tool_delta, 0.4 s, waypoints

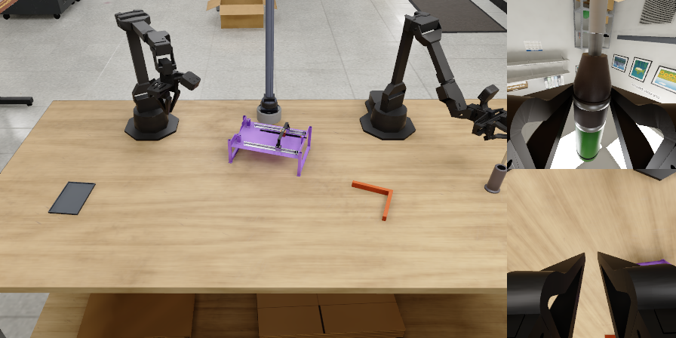R -275 716 1187, -3 100 -4, 41 5 91, 15. L 783 732 1067, 55 -11 -83, 83 0 55, 36. Camera 956, -1 63 78, 100 1 0

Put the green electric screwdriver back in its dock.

R500500500500500500499 L509500500500499500490
